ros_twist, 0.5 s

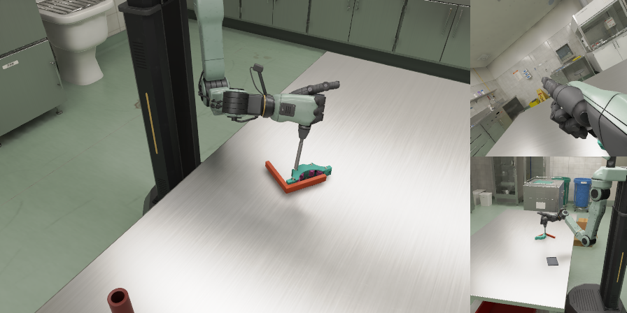R 516 -138 955, 42 86 -30, 91 -39 16, 0, tips 80 114 95, 29 41 75, 6 38 73, -15 39 78. Base. Camera 694 -1130 1542, -33 71 -63, 91 41 -1

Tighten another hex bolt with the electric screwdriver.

twist: {linear: {x: -0.001, y: -0.006, z: -0.001}, angular: {x: 0.00, y: 0.00, z: 0.00}}
gripper: {position: 0.000}
thumb: {thumb_x: 0.000, thumb_y: 0.000, thumb_z: 0.000}
index: {index_x: 0.000, index_y: 0.000, index_z: 0.000}
middle: {middle_x: 0.000, middle_y: 0.000, middle_z: 0.000}
ring: {ring_x: 0.000, ring_y: 0.000, ring_z: 0.000}
cmd_vel: {linear: {x: 0.000, y: 0.000}, angular: {z: 0.000}}
